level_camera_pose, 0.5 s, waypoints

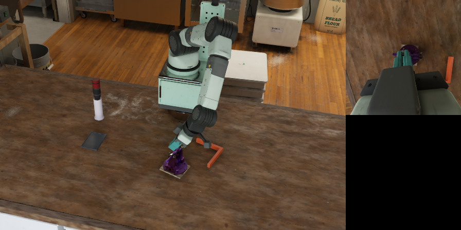R 32 1079 1258, -48 85 23, 31 -9 95, 6. Camera 1228, 2 59 81, 100 -3 0
R508770564452585523531491595006

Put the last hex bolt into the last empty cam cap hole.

R514777561445582516528500596000
